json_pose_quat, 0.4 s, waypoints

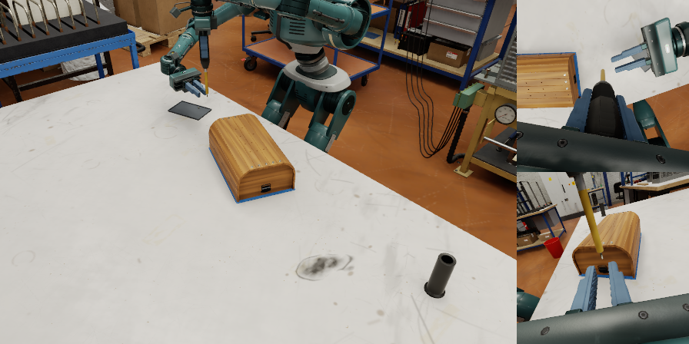R 449 -88 907, 1 98 -17, 100 -1 -1, 17. L 449 -48 1068, 1 1 -100, -60 -80 -1, 31. Base. Camera 1225 1058 1586, -54 -59 -60, -74 67 1
{"right": {"position": [0.449, -0.088, 0.907], "rotation": [0.453, -0.548, -0.536, -0.455], "gripper": 0.017}, "left": {"position": [0.449, -0.048, 1.068], "rotation": [0.004, -0.949, 0.315, -0.002], "gripper": 0.031}, "base": [0.000, 0.000, 0.000]}

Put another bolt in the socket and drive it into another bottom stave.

{"right": {"position": [0.429, -0.145, 0.888], "rotation": [0.355, -0.674, -0.568, -0.311]}, "left": {"position": [0.427, 0.030, 1.068], "rotation": [0.000, -0.949, 0.315, -0.002], "gripper": 0.000}}
